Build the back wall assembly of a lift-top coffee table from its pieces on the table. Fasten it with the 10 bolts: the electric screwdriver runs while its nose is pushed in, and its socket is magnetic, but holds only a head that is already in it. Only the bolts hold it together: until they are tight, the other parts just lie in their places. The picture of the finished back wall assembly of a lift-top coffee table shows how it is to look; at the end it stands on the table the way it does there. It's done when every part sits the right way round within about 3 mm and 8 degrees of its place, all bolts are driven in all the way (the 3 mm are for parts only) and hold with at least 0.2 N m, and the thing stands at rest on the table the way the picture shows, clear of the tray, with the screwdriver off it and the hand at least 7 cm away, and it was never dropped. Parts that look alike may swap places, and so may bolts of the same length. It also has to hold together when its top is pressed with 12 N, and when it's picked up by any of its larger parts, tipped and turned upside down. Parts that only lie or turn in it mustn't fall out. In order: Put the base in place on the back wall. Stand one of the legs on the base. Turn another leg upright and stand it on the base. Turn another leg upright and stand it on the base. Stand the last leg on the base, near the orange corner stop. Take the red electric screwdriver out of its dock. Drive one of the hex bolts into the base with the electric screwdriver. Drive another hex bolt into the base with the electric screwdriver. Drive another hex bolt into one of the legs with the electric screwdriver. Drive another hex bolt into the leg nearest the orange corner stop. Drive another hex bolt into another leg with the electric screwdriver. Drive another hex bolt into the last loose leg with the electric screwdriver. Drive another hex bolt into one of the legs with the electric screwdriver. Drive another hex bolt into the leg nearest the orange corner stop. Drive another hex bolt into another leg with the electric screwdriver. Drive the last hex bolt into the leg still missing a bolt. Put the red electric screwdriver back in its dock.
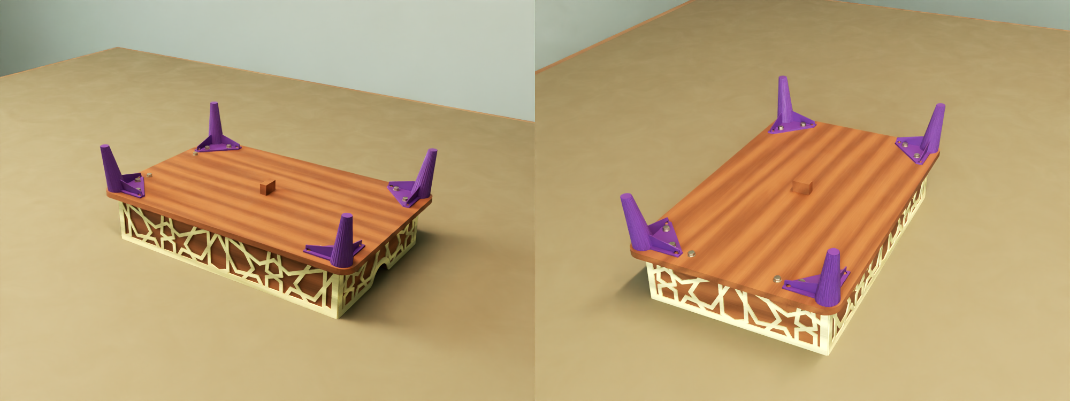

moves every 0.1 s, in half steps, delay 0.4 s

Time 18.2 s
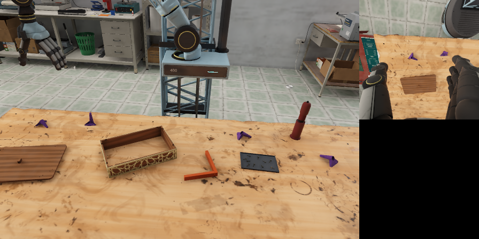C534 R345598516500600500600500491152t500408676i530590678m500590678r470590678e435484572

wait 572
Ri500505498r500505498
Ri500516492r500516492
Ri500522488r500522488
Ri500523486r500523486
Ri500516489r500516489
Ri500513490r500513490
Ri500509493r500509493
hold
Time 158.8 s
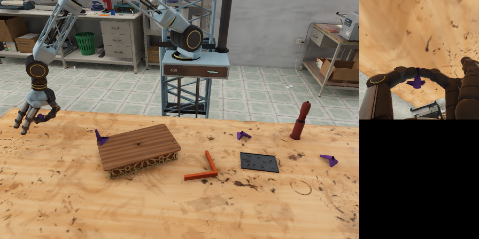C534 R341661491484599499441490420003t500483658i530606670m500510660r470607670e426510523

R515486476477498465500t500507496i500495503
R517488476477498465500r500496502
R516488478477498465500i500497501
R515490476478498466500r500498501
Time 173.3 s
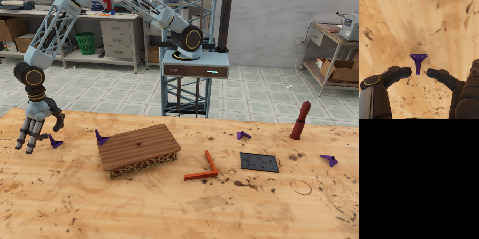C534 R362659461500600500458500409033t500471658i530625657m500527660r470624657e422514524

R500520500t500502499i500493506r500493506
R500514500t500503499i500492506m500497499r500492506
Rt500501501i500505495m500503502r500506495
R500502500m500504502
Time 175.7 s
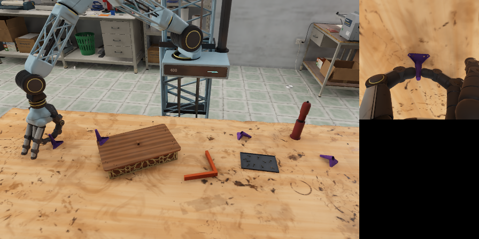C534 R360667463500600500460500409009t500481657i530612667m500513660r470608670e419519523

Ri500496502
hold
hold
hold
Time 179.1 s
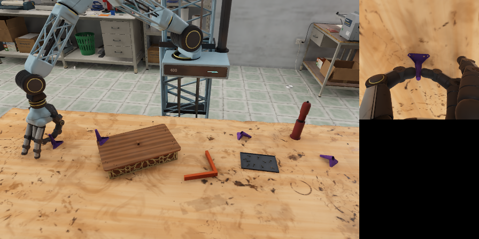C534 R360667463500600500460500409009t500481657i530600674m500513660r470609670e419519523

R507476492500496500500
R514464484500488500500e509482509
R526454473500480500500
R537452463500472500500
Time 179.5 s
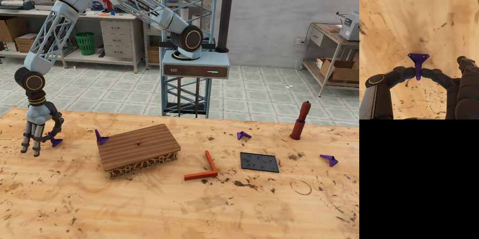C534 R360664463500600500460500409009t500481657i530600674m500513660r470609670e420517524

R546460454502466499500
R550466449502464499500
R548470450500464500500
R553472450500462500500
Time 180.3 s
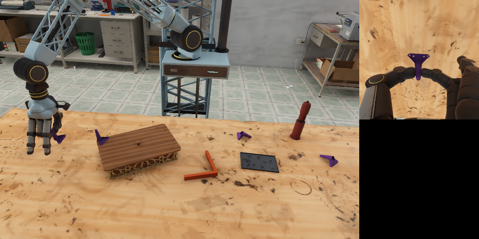C534 R373650449499600500494500400009t500481657i530600674m500513660r470609670e426510523

R560486455500464500500
R561488457500462500500
R563488456500462500500
R564490458500462500500e510500488
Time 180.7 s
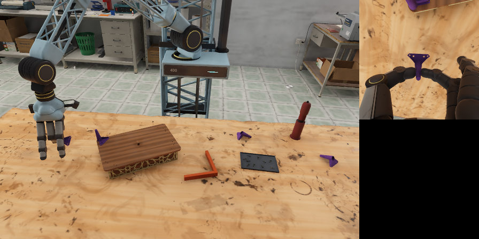C534 R385645438499600500521500402009t500481657i530600674m500513660r470609670e430508520

R564492458500464500500
R565494459497464499500
R567494460497464499500
R567496465500462500500
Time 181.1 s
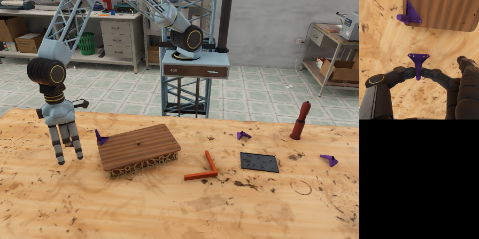C534 R398643429499600500546501411009t500481657i530600674m500513660r470609670e434507517

R567498465500462500500
R567500465498462501500t500502500
R566502467498464501500
R567506469498464501500
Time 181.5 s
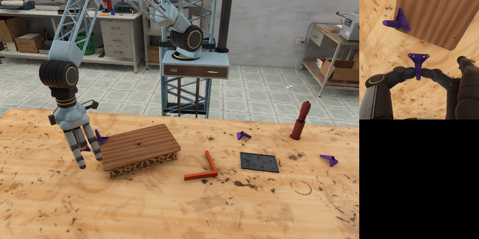C534 R411641421499600499568500426009t500481657i530600674m500513660r470609670e436507514

R562512472500468500500t500503499
R553516477500474500500
R539518484500482500500
R524518490497490499500e497514490
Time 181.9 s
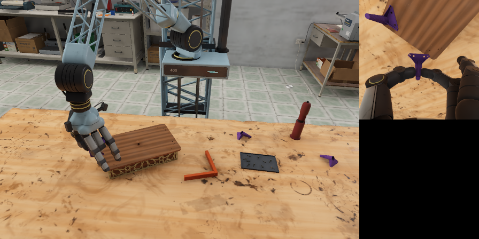C534 R425642414498600498585500447009t500481658i530600674m500513660r470609670e440507510

R511514494
hold
R502502499500500500500
hold
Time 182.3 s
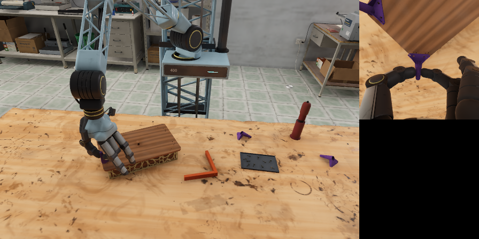C534 R435645410498600498593501463009t500481658i530600674m500513660r470609670e442509506

hold
hold
hold
hold
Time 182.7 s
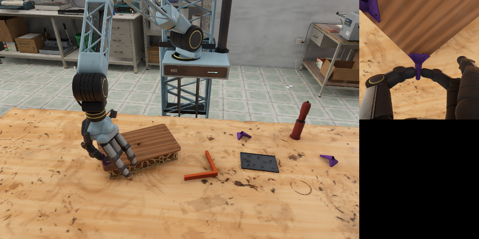C534 R435647409499600497593500463009t500481658i530600674m500513660r470609670e441510505

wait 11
Rm500495498
hold
R500504500502500499500
R500508500
R499514498504500500500m500495497
R501516497504498500500
R501516497504498500500
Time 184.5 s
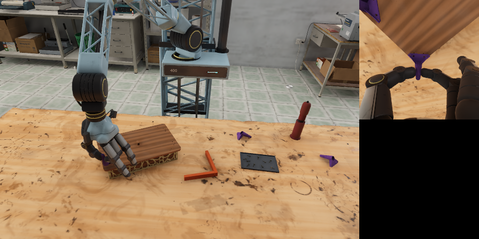C534 R435647409499600497593500463009t500481658i530600674m500513660r470609670e441510505

R500512500
R500508500
R500506500
R500506500
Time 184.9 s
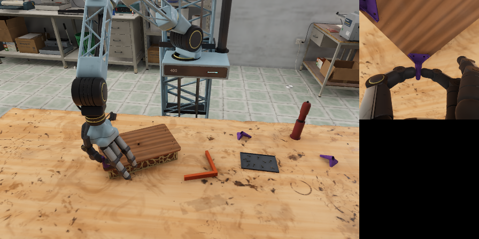C534 R435650409499600500593500464009t500481658i530600674m500513660r470609670e441513503

R500504500
R500504500
hold
hold
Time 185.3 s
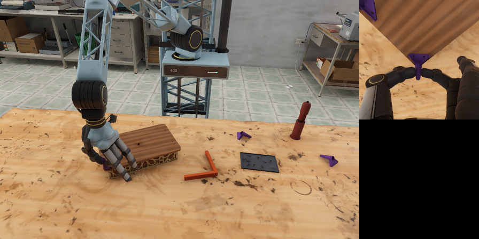C534 R435651409499600501593501464009t500481658i530600674m500513660r470609670e441514502

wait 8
Rm500496498
Rt500501499m500498499r500501500
Rt500499500m500501500
hold
Rt500499500m500501500r500501500
Rt500498500m500501500r500498501
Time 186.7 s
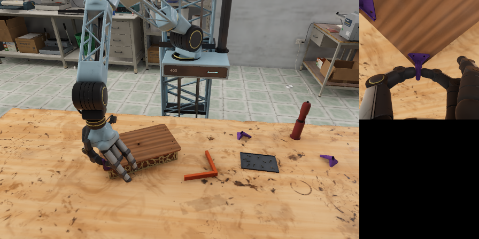C534 R435652409499600501593501464009t500481658i530600674m500513660r470609670e441515502

Rt500497500m500503500r500499501
Rt500492501i500507496m500508500r500504497
Rt500491500i500515491m500510500r500507495
Rt500494500i500518488r500513491
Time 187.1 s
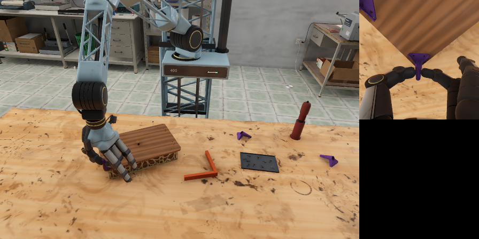C534 R435652409499600501593501464011t500480658i530600674m500515660r470610669e441515502

Rt500498499i500515490r500509493
Ri500511492
Ri500507494r500505496
Rr500505496
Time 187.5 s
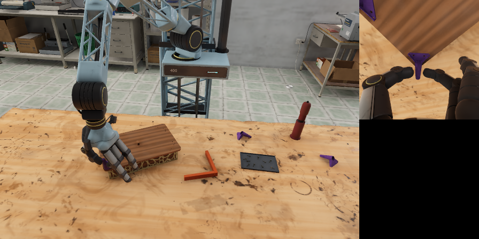C534 R435652409499600501593501464024t500474658i530606670m500521660r470609669e441515502

Ri500502498m500501500r500505496
R501496502t500497501m500503500r500505496
R501488502i500503497r500505496
R500478500i500505496r500505495
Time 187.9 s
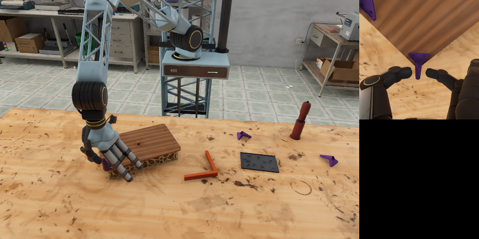C534 R435652409499600501593501464030t500472657i530623659m500525660r470615665e441515502

R500472500t500499500r500504496
R500474500r500504496
R500480500r500503497
hold
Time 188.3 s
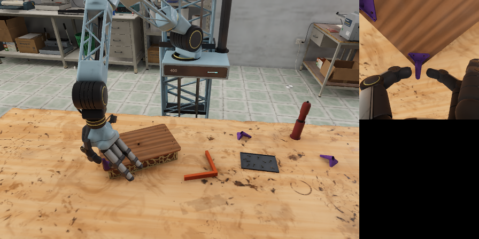C534 R435651409499600501593501464034t500470658i530621660m500527660r470621661e441514502

R502496499
Rr500503497
Rr500503497
Rr500503497
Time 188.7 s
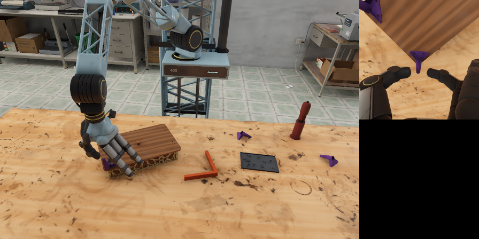C534 R435646409499600501593501464035t500469658i530623658m500528660r470620661e442511504

Rr500503497
Rr500503497
hold
Rr500505496
hold
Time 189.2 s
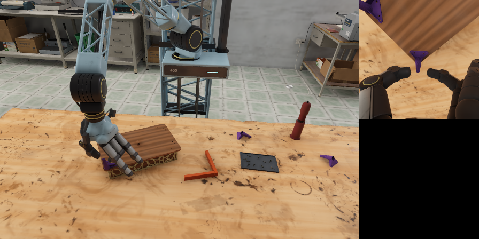C534 R435646409499600501593501464036t500469658i530624658m500528660r470617663e442511504

hold
Rr500505496
Rr500504496
hold
Rr500504496
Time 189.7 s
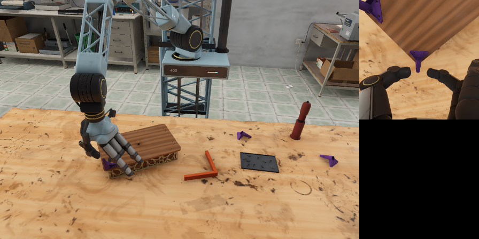C534 R436646409499600501593501464036t500469658i530624658m500528660r470620662e442511504

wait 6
Rr500505496
hold
Rr500503497
hold
hold
hold
hold
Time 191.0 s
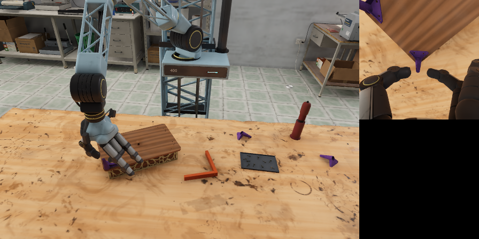C534 R436646409499600501593501464036t500469658i530624658m500528660r470624657e442511504

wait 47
Ri500501499m500499500
R503496501t500504500m500496500
R509490504t500502500i500500499m500497499r500498502
R524484512500506500500t500503499i500497502m500495498r500493506
R544480520498512501500t500503499i500494505m500496498r500493506
R568482530496518502500i500495504r500492506e536452517
R587484540495524503500t500503499i500497503m500497499r500492506
R597490546495526503500i500498502r500492506
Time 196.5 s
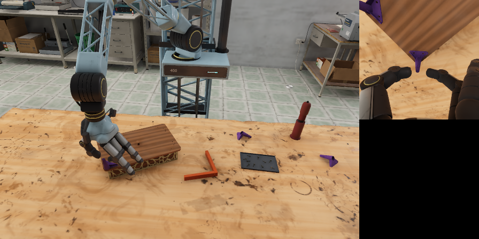C534 R436645409499600501593501464031t500471658i530622659m500526660r470625657e442510504

R604492547495526503500t500500501i500508494m500503502r500509493
R605494549496526502500t500499501
R605494549496526502500
R606496548496526502500i500505496
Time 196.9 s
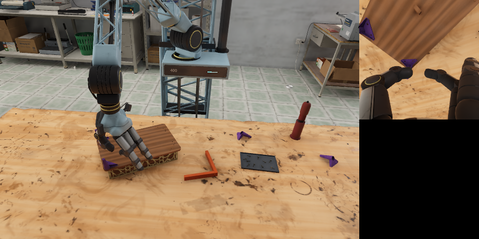C534 R449641415498600498588501453025t500474657i530613667m500522658r470616664e450501507

R608500547495526503500i500505496
R608502547495526503500i500505496e581466505
R606504548496526502500i500505496
R603504545496526502500
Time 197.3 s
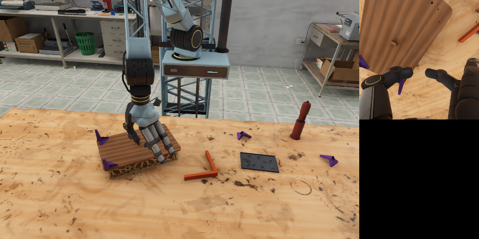C534 R470640425495600495578501437027t500474658i530618663m500524660r470623658e465490510

R601504546497524504500
R600504545496524505500i500502498e571484506
R598506546495524503500e552490504
R597508546496524502500
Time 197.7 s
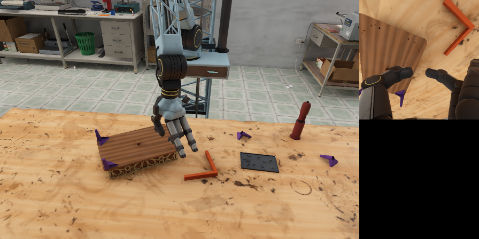C534 R492641434492599492564499423028t500473658i530623659m500524660r470624657e483482511

R598508546496522502500
R597510544496522502500
R595510543495524503500e571498501
R593512544496524502500
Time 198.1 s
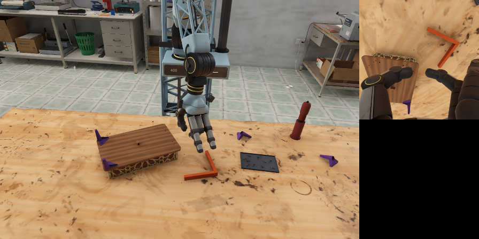C534 R512642443488599491549498413028t500473658i530623659m500524660r470624657e498478512

R596514545496524502500
R598516546496522502500
R601518546496524505500
R601520546496524505500
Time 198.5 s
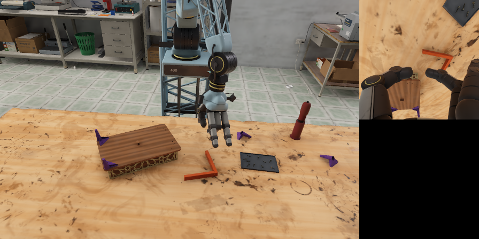C534 R532644453485598490534496406028t500473658i530623659m500524660r470624657e513477513

R602522548495524503500
R602524548495524503500
R600530545496524502500
R594540541496522502500
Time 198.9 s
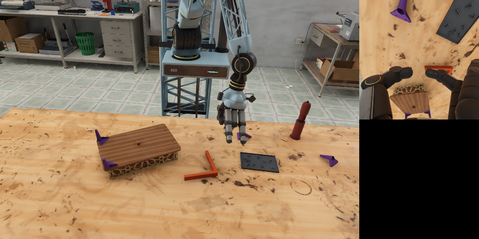C534 R552647462481598490518493402028t500473658i530623659m500524660r470624657e529478513

R577544534496516502500
R557542527498510501500e557534488
R533536516
R514526509499502498500
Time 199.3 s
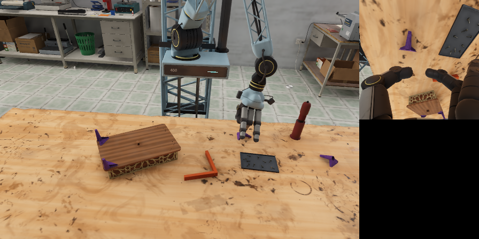C534 R572652471477597490500490401028t500473658i530623659m500524660r470624657e547483513

R504514503
hold
hold
hold
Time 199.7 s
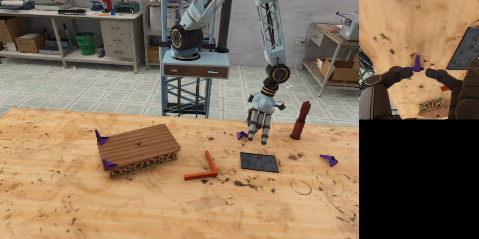C534 R585661477475596491492489401028t500473658i530623659m500524660r470624657e559490511

hold
R500500500
hold
hold
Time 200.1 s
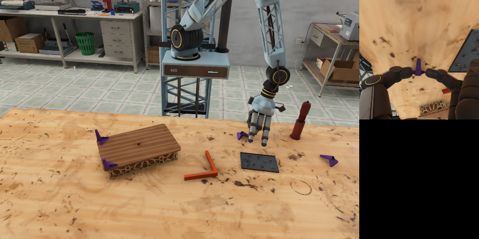C534 R586662477475596491491488401028t500473658i530623659m500524660r470624657e561491510

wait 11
R500502500498500501500t500501500m500499500
R499508498496498500500
R499518498492498502500
R498528496486496503500
R498530496486496503500
R499526498
R499520498496500500500e522514500
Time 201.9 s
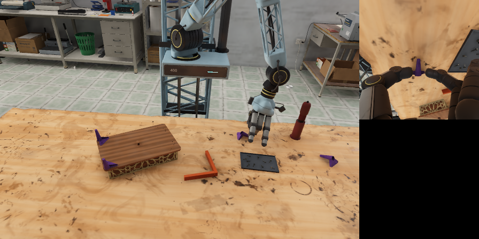C534 R586663477475596489491487401027t500474658i530623659m500524660r470624657e562491511

R499518498
R501516502
R500514500
R500508500
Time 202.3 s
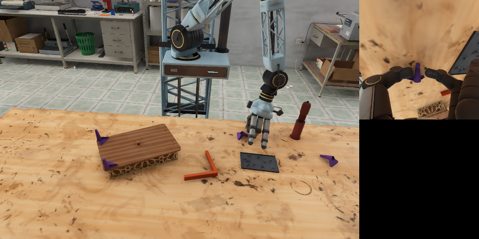C534 R585669476474595482494479402026t500474658i530623659m500524660r470624657e572495514

R500510500
Rt500502501i500502498m500497500
Rt500503501m500495500
Rt500503501m500495500
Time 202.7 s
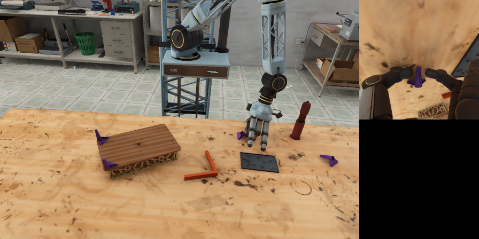C534 R585672476474595481494479402026t500475657i530623659m500524660r470624657e574497513

Rt500503501m500495500
Rt500503501m500495500
Rt500503501m500495500
Rt500503501m500495500
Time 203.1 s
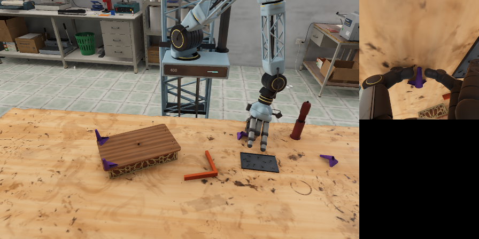C534 R585672477474595482494480402022t500477657i530622659m500521660r470624657e573497512

Rt500504501m500495500
Rm500495500
Rt500504501m500501500
Rt500504501
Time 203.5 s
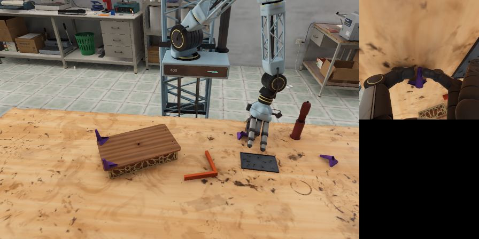C534 R585672477474595482494480402014t500479657i530622659m500516660r470624657e573497512

Rt500500501i500502498m500497498
Rt500500499i500499500m500493497r500498502
Ri500498501r500496503
Rt500501499i500498501m500495498r500495504
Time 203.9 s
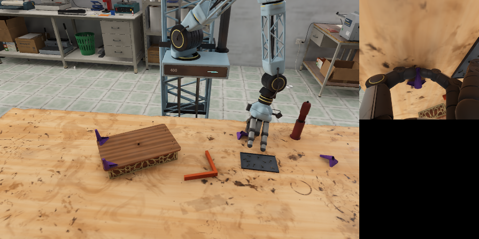C534 R585672477474595482494480402006t500482657i530622659m500511660r470624657e574497513

Rt500502500i500501499m500496499r500496503
Ri500502498r500494505
Rr500493505
hold
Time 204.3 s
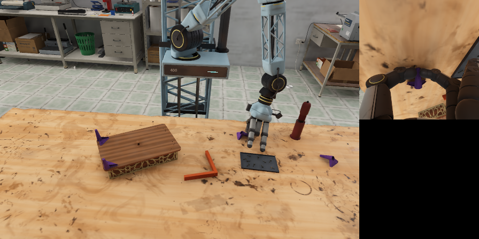C534 R585672477474595482494479402005t500482656i530618663m500510659r470622659e574497513

Rr500498502
Ri500505496r500499501
hold
Rr500502499
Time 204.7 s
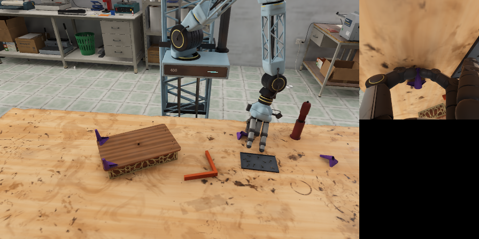C534 R585672477474595481494479402005t500482656i530613667m500510660r470616664e574497513

Rr500501499
hold
Rr500500499
Rr500499500
Rr500499501
